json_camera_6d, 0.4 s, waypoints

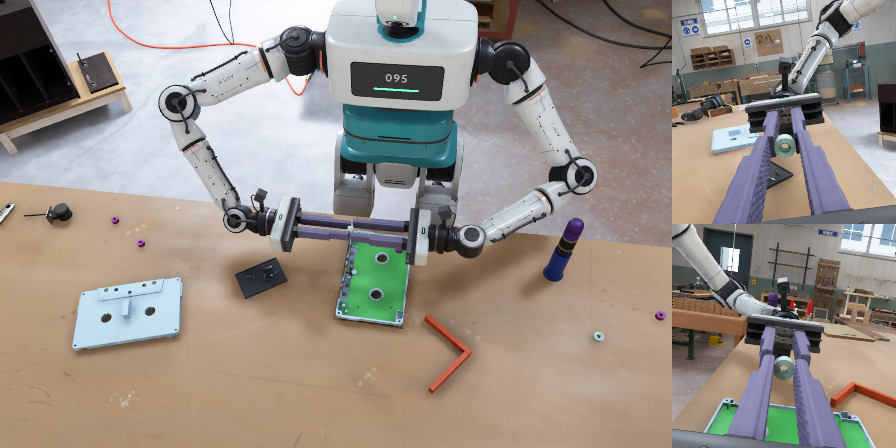R 21 14 1316, 98 10 -14, -17 80 -58, 20. L 49 15 1309, -99 -10 14, 16 -79 59, 29. Base. Camera 1210, -5 -60 -80
{"right": {"position": [0.021, 0.014, 1.316], "rotation": [-0.052, -0.596, -0.801, -0.165, 0.796, -0.582], "gripper": 0.020}, "left": {"position": [0.049, 0.015, 1.309], "rotation": [-0.053, -0.601, -0.798, 0.159, -0.794, 0.587], "gripper": 0.029}, "base": [0.000, 0.000, 0.000]}

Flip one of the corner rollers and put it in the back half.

{"right": {"position": [0.021, 0.014, 1.316], "rotation": [-0.052, -0.596, -0.801, -0.165, 0.796, -0.582], "gripper": 0.000}, "left": {"position": [0.045, 0.015, 1.309], "rotation": [-0.053, -0.601, -0.798, 0.159, -0.794, 0.587], "gripper": 0.000}, "base": [0.000, 0.000, 0.000]}
